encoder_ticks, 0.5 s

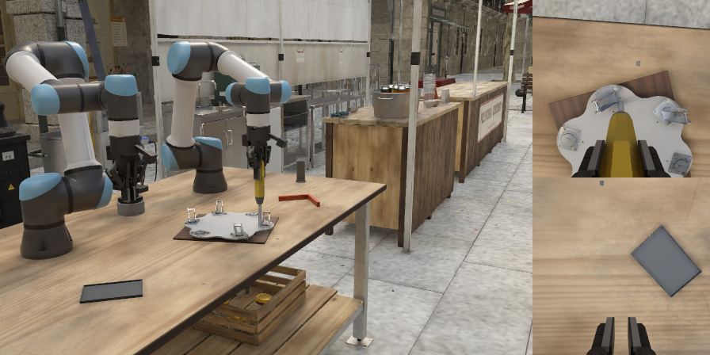R joints -23 -19 122 104 90 -23, 429 -430 232, 0 0 -100, 0 -100 0, 12. L joints 26 18 90 108 90 30, 548 32 206, 0 -1 -100, 7 -100 1, 29. Camera 1423 -1412 576, -49 84 -23, 86 50 -2
1790,1837,3441,3229,3074,1792,12,2343,2258,3068,3282,3069,2386,29

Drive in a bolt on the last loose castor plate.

1790,1837,3441,3229,3074,1792,12,2343,2258,3073,3290,3069,2386,15
